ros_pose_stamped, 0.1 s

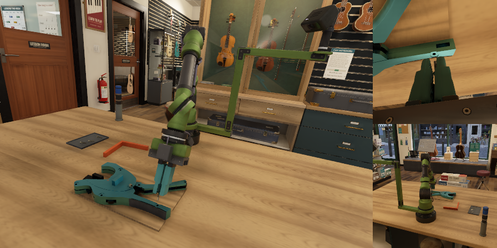R 488 135 73, 41 0 -91, 0 100 0, 8. Camera 854 318 388, -89 -32 -31, -37 93 9
pose: {position: {x: 0.4881, y: 0.1348, z: 0.0731}, orientation: {x: -0.003, y: 0.978, z: -0.002, w: 0.209}}
gripper: {position: 0.0082}

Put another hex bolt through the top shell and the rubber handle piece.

pose: {position: {x: 0.4887, y: 0.1361, z: 0.0672}, orientation: {x: 0.000, y: 0.977, z: -0.002, w: 0.212}}
gripper: {position: 0.0001}
